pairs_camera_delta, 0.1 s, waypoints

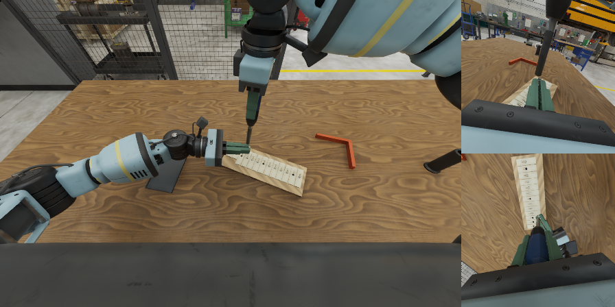R 51 -105 357, 0 57 82, -29 78 -55, 28. L 48 -14 477, 100 5 7, 0 81 -58, 2. Base. Head 0 55. Camera 1258, 0 -57 -82

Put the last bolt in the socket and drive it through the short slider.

R: position x=+7 y=+8 z=+3 rotation rx=+0.0 ry=-0.3 rz=-0.6 grip=-28 | L: position x=+0 y=+0 z=+0 rotation rx=+0.1 ry=-0.6 rz=+0.4 grip=+3 | base forward=+0 left=+0 turn_left=+0.0 | head pan=-0.5 tilt=-0.1
